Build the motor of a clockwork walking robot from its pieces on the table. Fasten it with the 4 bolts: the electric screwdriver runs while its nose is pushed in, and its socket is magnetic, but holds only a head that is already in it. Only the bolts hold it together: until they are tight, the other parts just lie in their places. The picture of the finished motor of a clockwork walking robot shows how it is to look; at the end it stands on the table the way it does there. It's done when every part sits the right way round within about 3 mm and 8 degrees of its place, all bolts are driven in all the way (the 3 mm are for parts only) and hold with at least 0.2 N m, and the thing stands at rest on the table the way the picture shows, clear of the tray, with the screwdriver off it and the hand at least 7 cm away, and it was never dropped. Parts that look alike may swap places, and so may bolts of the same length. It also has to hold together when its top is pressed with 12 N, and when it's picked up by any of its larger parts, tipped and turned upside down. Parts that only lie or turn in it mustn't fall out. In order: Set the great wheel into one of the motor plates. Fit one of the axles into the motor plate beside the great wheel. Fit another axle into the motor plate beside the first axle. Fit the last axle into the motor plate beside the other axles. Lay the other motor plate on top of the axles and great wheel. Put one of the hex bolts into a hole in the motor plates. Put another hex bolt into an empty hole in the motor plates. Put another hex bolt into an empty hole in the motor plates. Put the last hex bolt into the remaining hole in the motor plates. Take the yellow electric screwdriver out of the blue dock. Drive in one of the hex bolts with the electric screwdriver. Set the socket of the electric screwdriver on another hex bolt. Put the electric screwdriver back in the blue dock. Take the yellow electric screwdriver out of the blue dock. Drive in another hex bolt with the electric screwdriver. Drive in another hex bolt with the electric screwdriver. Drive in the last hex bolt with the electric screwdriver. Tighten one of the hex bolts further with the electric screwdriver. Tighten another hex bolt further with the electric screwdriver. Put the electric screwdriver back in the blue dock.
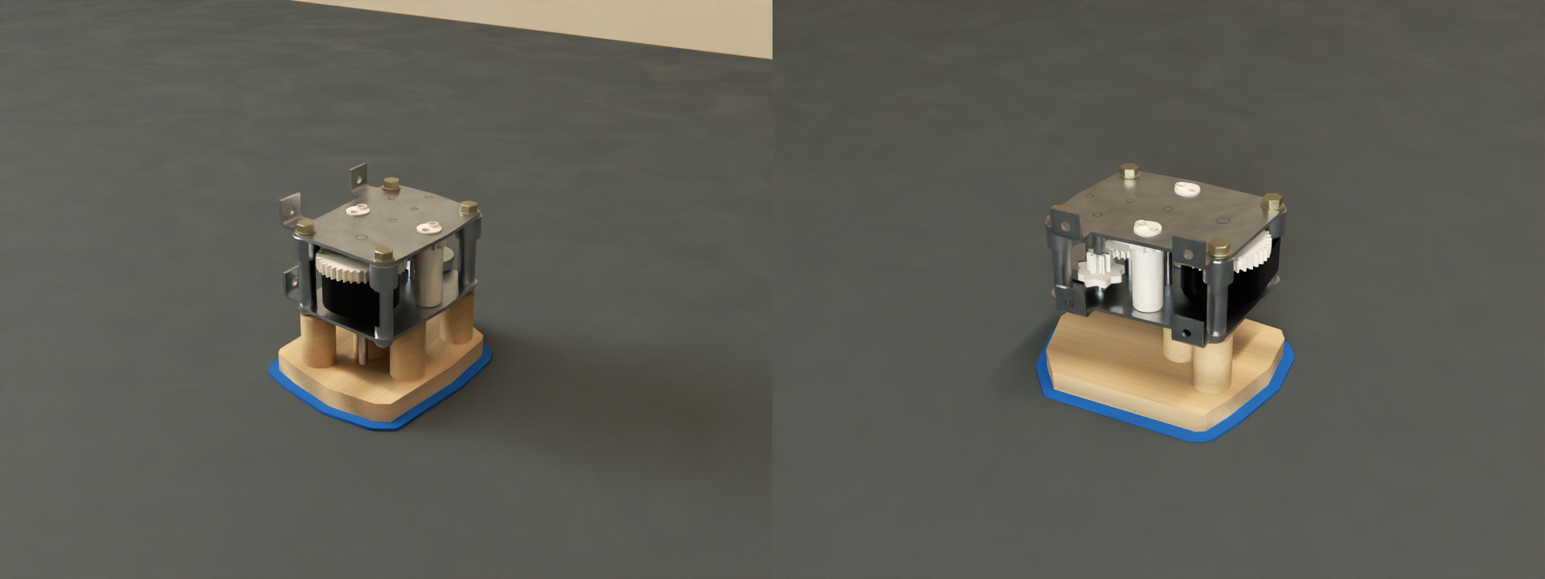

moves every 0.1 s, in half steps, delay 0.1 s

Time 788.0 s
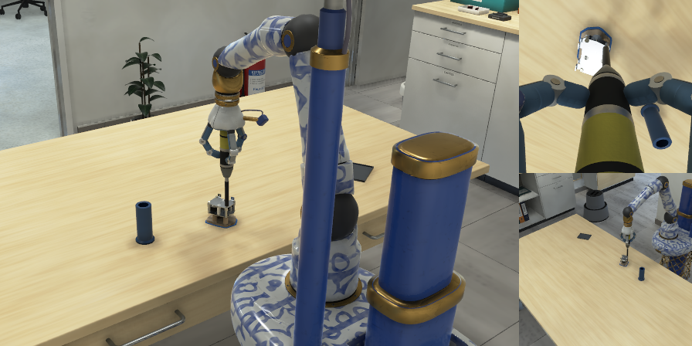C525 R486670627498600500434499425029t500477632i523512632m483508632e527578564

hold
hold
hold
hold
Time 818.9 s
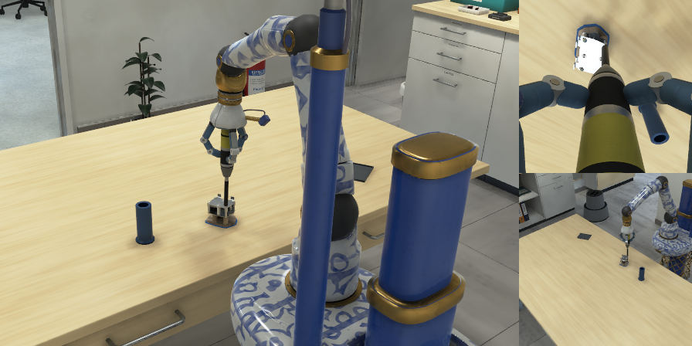C525 R486670628495600498434495425029t500477632i523511632m483508632e528578564

hold
hold
hold
hold
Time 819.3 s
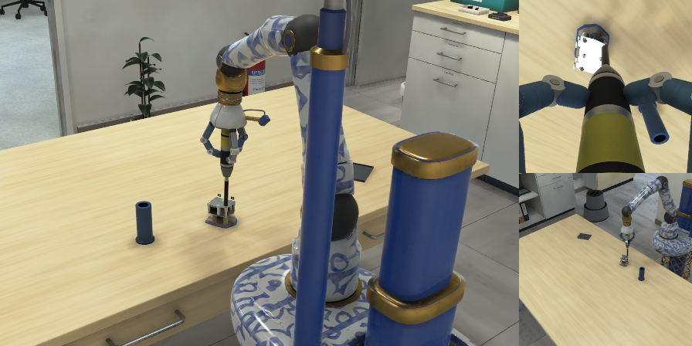C525 R486670627495600498434495425029t500477632i523511632m483508632e528578564

hold
hold
hold
hold
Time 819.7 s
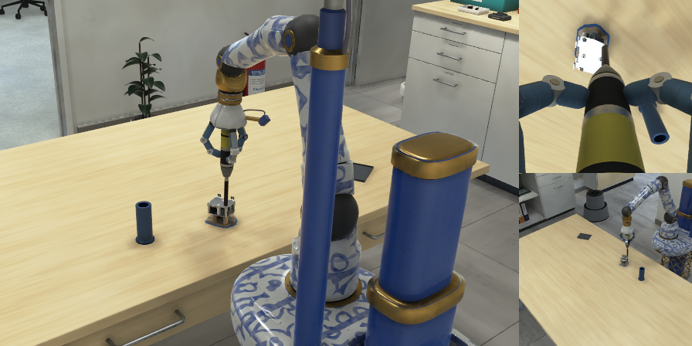C525 R486670628495600498434495425029t500477632i523512632m483508632e528578564

hold
hold
hold
hold
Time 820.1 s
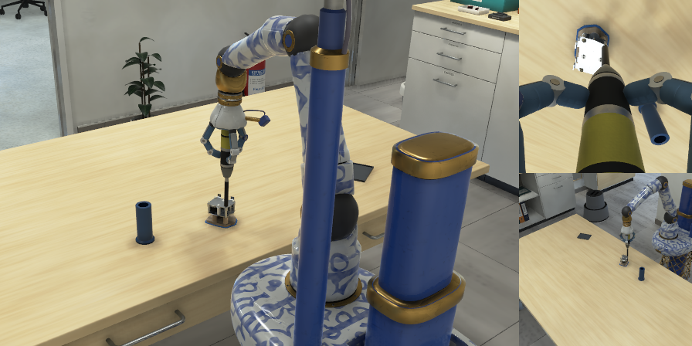C525 R486670627495600498434495425029t500477632i523511632m483508632e528578564

hold
hold
R500496500
R500488500
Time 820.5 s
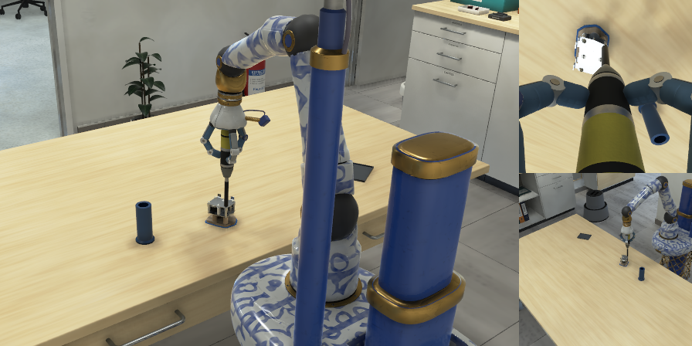C525 R486670628495600498434495425029t500477632i523511632m483508632e528578564

R500486500
hold
hold
hold
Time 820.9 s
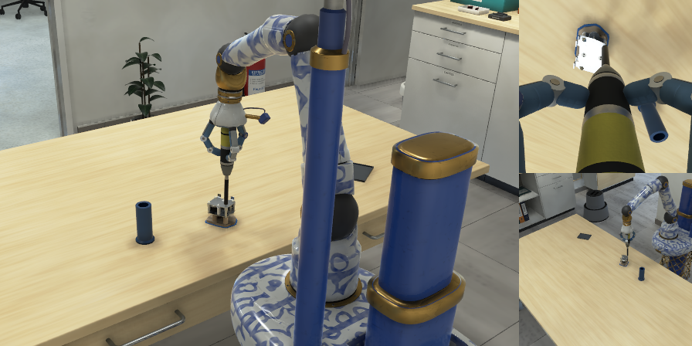C525 R486669628495600497434495425029t500477632i523511632m483508632e528578564

Ri480485483
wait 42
Rm514493490
hold
hold
hold
hold
hold
hold
hold
hold
hold
hold
hold
hold
hold
hold
hold
hold
hold
hold
hold
hold
hold
hold
hold
hold
hold
hold
hold
hold
hold
hold
hold
hold
hold
hold
hold
hold
hold
hold
hold
hold
Ri480485484
hold
hold
hold
hold
R500492500500504500500
R498488500500512498500
R496490499500528498500
R494494499500544498500
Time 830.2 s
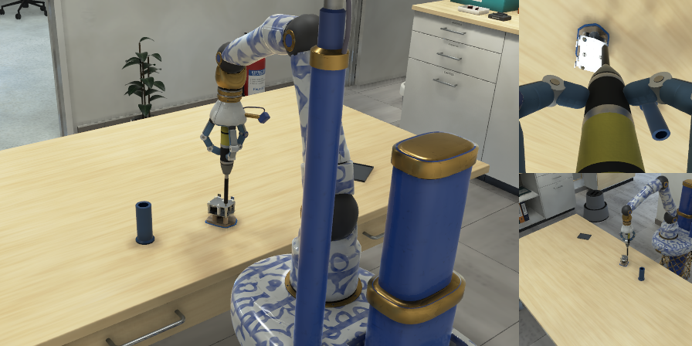C525 R486668628496600498431495428029t500477632i523511632m483508632e528577564

R492496498500554498500
R491496496500560498500
R491496496500562500500
R493496496500562500500
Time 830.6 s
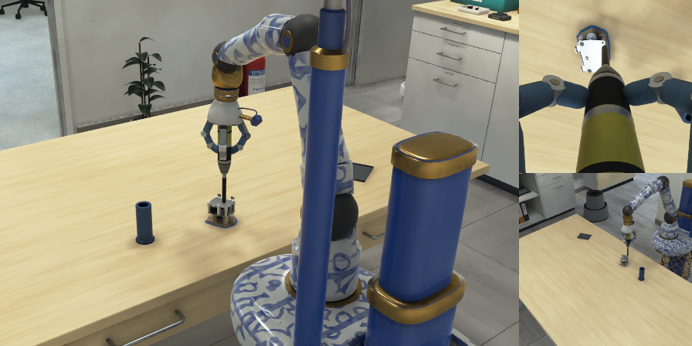C525 R484667627497600500409497459029t500477632i523511632m483508632e527577562

R493498496500558498500
R493498496500548498500
R496498499500532500500
R498498500500518500500
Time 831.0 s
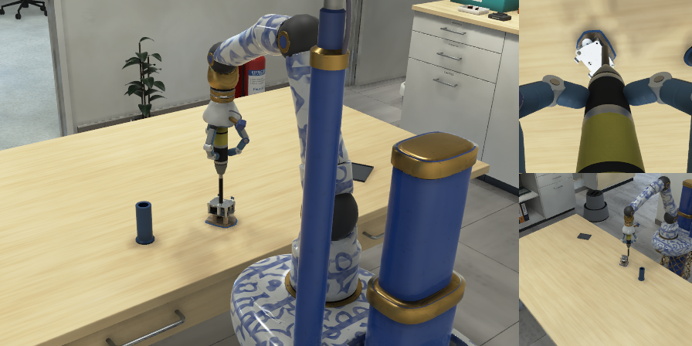C525 R483668626498600501400498500029t500477632i523511632m483508632e525577561

R500498500500510500500
hold
hold
hold
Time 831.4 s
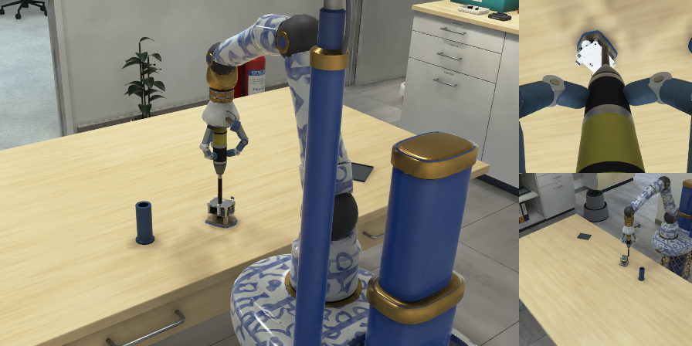C525 R482668627498600502400498509029t500477632i523511632m483508632e525577561

hold
hold
hold
hold
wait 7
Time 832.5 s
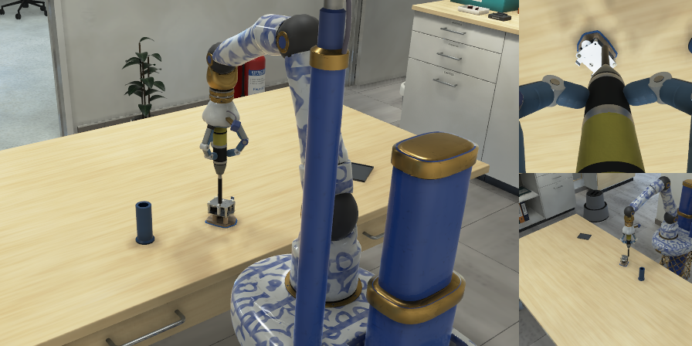C525 R482668627498600502400498509029t500477632i523511632m483508632e525577561

hold
hold
hold
hold
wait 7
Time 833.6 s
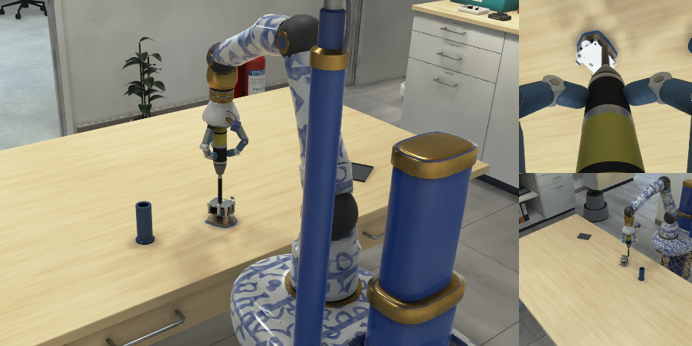C525 R482668627498600502400498509029t500477632i523511632m483508632e525577561

hold
Rt501517488
Rt501517488
Rt501517488
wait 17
Rt501517488
Rt501517488
Rt501517488
